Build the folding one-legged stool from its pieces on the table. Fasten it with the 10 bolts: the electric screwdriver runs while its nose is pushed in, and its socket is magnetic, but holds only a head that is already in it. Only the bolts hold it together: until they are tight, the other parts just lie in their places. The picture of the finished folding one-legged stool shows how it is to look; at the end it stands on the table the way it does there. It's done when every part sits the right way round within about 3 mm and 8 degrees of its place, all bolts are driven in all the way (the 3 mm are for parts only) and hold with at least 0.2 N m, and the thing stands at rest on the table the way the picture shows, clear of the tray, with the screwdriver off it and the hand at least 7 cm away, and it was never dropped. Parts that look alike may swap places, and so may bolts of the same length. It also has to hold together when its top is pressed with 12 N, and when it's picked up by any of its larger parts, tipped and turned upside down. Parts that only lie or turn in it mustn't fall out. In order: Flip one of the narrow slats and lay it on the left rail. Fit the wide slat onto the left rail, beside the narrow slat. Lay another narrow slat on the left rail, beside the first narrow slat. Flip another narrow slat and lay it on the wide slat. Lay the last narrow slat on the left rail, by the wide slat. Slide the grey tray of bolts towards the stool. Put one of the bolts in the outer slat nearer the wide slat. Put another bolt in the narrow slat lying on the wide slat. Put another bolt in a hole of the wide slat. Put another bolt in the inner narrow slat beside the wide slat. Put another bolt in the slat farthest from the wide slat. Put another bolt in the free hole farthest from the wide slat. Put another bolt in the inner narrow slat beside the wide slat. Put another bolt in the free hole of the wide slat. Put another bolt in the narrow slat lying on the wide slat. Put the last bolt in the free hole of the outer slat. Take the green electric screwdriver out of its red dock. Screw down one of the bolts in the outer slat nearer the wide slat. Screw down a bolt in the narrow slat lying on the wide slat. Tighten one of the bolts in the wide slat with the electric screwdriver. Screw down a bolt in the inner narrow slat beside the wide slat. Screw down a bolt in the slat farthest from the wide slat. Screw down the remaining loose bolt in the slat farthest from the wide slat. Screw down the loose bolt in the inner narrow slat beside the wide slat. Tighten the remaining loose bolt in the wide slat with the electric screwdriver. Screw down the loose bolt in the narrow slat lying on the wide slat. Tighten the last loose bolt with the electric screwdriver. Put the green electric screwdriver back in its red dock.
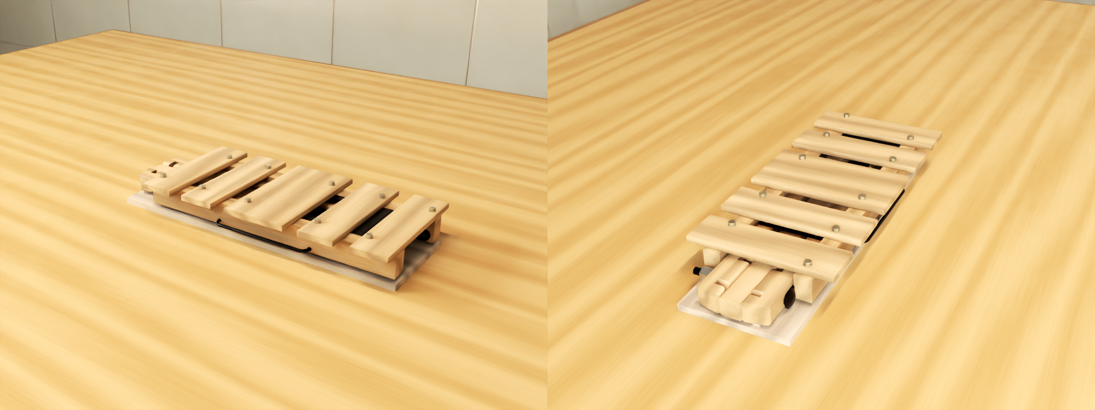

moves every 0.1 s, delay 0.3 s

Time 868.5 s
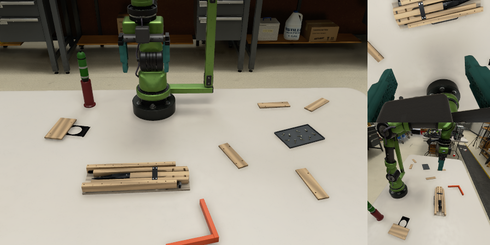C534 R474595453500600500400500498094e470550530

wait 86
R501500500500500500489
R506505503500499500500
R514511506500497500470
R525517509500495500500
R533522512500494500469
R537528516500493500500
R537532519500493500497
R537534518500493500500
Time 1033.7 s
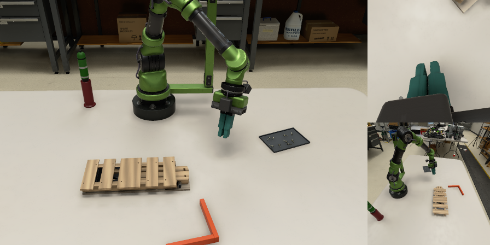C534 R526654461484595474415500552006e483556512

R446496483496520505500
R445498484496520505500e490500496
R443500484496519506500
R442502484497519506500
R444502482497519506500
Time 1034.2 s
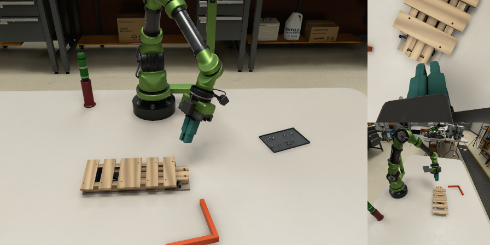C534 R497651451468591475439500579006e477554516

R444501481497520506500
R444500482498520506500
R445501484499519506500
R448502485499519507500
R449503484499519507500
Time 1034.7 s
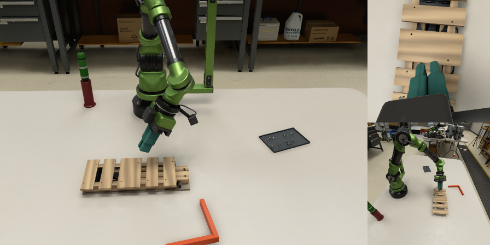C534 R466652442451586485471500596006e473556510

R447504482499519507500
R446505482500519507500e487523470
R449506482500518507500
R460512486501514507500
R477521492501507507500
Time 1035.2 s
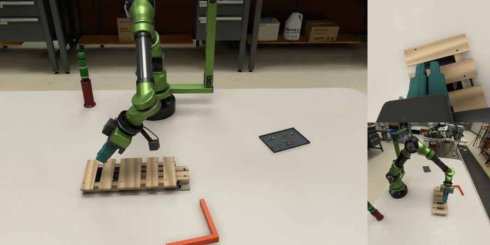C534 R438654433439579504506500600006e469564497

R491523497501502506500
R498518500500500504500
R500511501500500502500
R500506501
hold
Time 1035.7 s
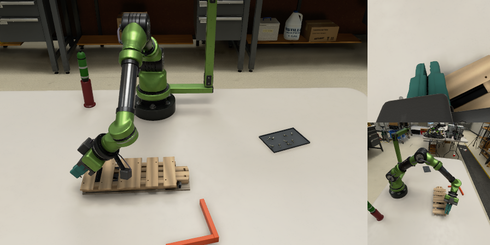C534 R423662429432571517524500597006e466577484

hold
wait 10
R500501500
R501504499
R502507499
R501506500
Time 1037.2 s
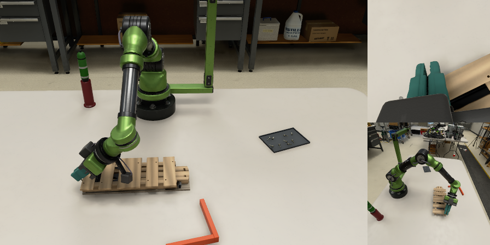C534 R423664429431571517523500597006e466578482

R500504500
R500503500
R500503500
R500503500501500504500
R501502501502500508500
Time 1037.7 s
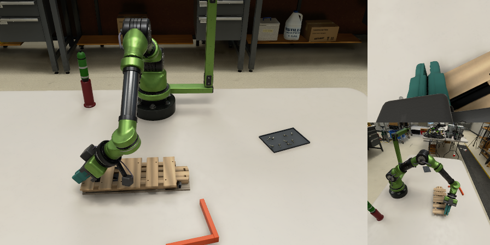C534 R424667429431571517524500597006e466579481

R502502501502500510500
R502502501503500511500
R502502500504500512500
R502502500503500512500
R502503500503500512500
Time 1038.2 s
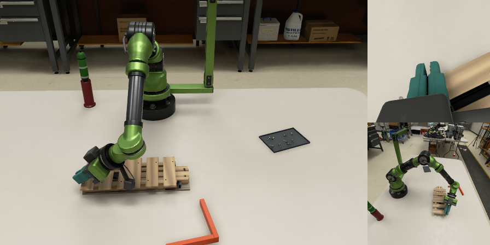C534 R424666429425563518524501597006e470582479

R502503500503500511500
R501501500502500507500
hold
hold
hold
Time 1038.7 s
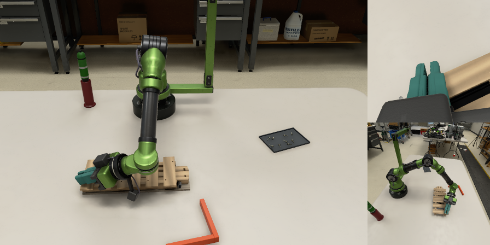C534 R425667428413544521524500597006e479590475

hold
hold
hold
R500502501500500500505
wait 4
R500500500
hold
hold
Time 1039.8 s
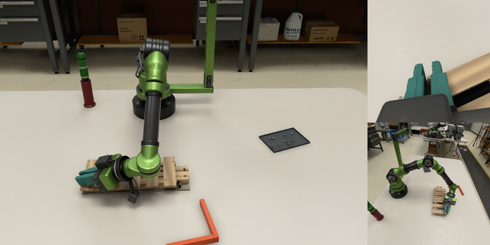C534 R425667429412542521523500597011e480591475

hold
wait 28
R500497500500500499500
R501490500500500498500
R503482501499500494500
R509475501496500485500e484466519
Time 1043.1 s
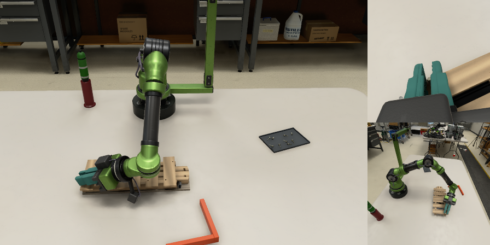C534 R425667429412542521524500597011e479591475

R518473502495500479500
R532478508496499481500
R543486515497498485500
R548492520497497489500
R549495522498498492500
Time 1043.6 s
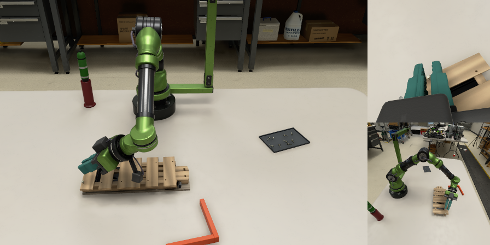C534 R431656429424562518523500597011e474579482

R550495522499498492500
R550495521499498492500
R550496521499498492500
R550498521499498492500e504490515
R550500521499498492500
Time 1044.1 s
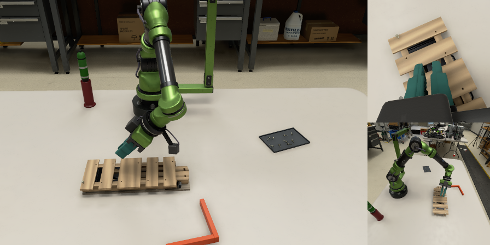C534 R457652440436576512518500598011e477566495

R550501521499498492500
R551501522499497492500
R551502523500497492500
R551503522499498491500
R551505521499498491500
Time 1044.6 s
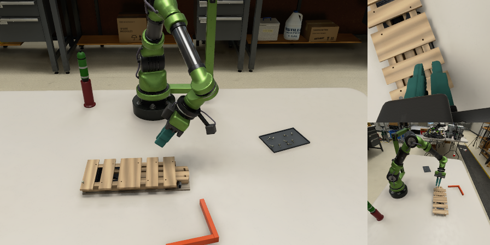C534 R484651451447584507514501599011e481561503

R550505521500498492500
R550505522500498492500
R550506522499497491500
R550508523499497491500e510504499
R550509524500498492500
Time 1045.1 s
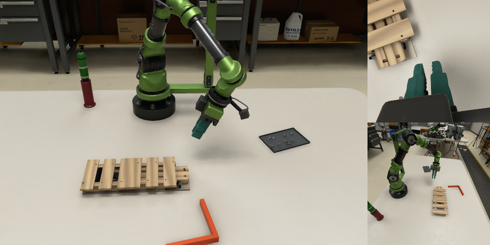C534 R511653463460591504509500600011e486560507

R549509524500498492500
R549508524500497492500
R549508523500497491500
R549509523500498491500
R550511522500498491500
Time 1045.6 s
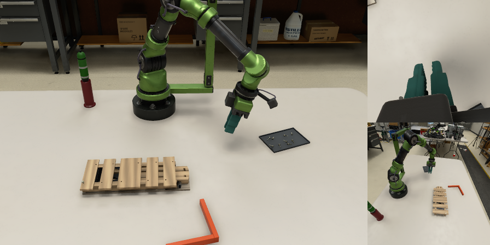C534 R537657475473596501505500600011e493562507

R550512521500497492500
R550513520500497492500e523517495
R551513520500498492500
R549513520500498492500
R541514518500498493500
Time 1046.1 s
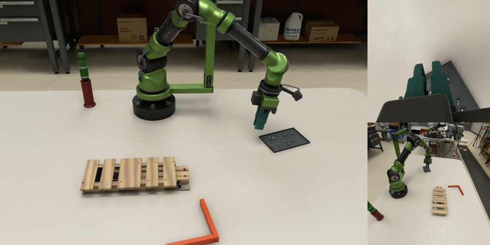C534 R564663487488599500500500600011e504567506

R531515514500498494500
R516516507
R504515502
R500509499
hold
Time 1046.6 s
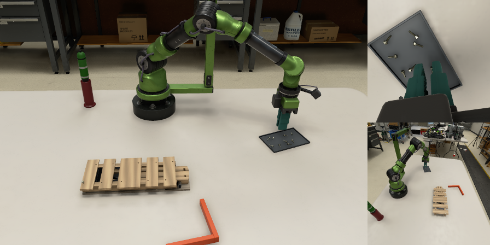C534 R585670496499600500496500600011e516577506

R500501499
hold
hold
hold
hold
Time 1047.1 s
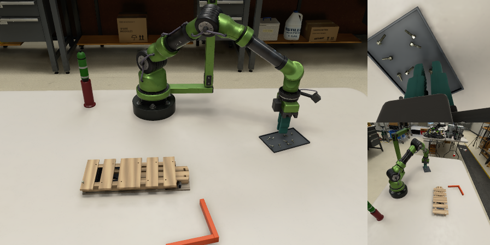C534 R585674496500600500496500600011e518579505

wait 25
R501504501500502500500
R504510502500506500500
R504512502500506500500
R503510502
R501508501500501500500
R500508500
R500506499
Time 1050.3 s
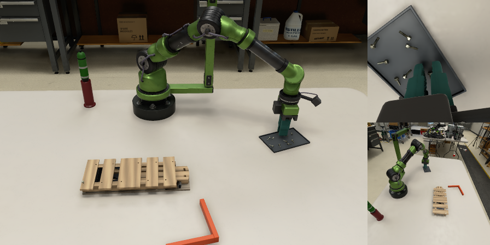C534 R586677497500600500502500600011e520581505

R500503500500500500497e499502496
hold
hold
R500503500500500500500
R500503501500500500497
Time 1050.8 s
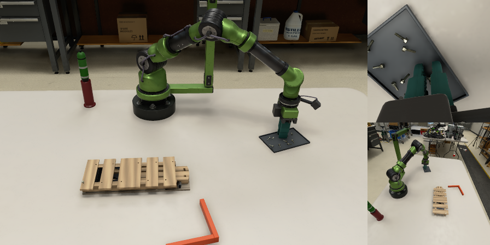C534 R587680497500600500503500600011e521582505

hold
hold
hold
hold
hold
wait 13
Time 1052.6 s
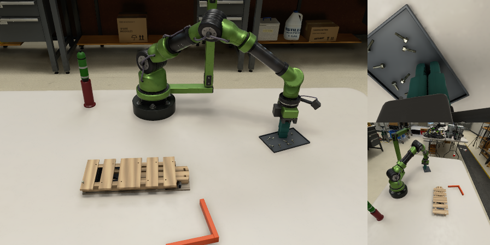C534 R587680497500600500503500600006e520582504

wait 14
R499502500
R499493501
R497482500
R489471496500500501500
R479468491500501503500
R465473483500502505500
R454481477500502506500
R448486474501502507500
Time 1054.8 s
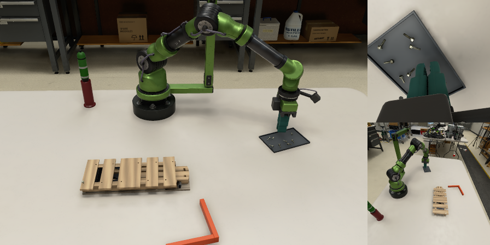C534 R583671496499600500503500600006e517578506

R447487475501502508500e472484497
R447489478501502508500
R448491480500502508500
R449491479500502508500
R449490478501502508500
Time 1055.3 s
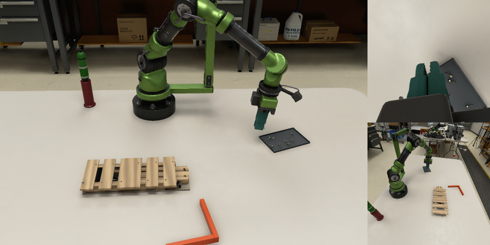C534 R558662484488599501507500600006e503567506

R449490476501502507500
R449491475501502507500
R449491474501502508500
R449491473501502508500e484497497
R449492474501502508500
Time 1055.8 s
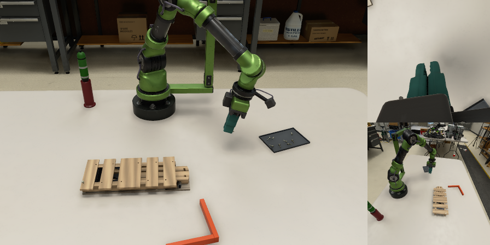C534 R531657472475597503511500599006e491561508

R448493476501502508500
R448495476501502508500
R449497476501502507500
R448499476501502507500
R447499476501502508500
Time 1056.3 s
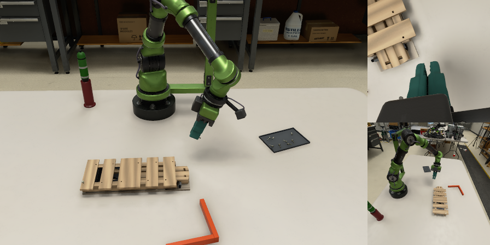C534 R504652459462592506515500599006e484559507

R447501477501502508500
R447504477501502507500
R447505477501501507500
R448504479501501507500e488510484
R447502479501502508500
